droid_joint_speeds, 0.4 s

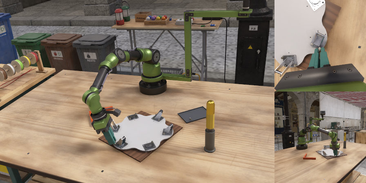R joints 16 67 33 45 -41 89 51, 582 22 39, -5 27 -96, 96 27 3, 8. Camera 1436 589 783, -80 -39 -45, -39 92 -10

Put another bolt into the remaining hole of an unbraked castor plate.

[0.00, 0.00, 0.00, 0.00, 0.00, -0.01, 0.01, 0.94]
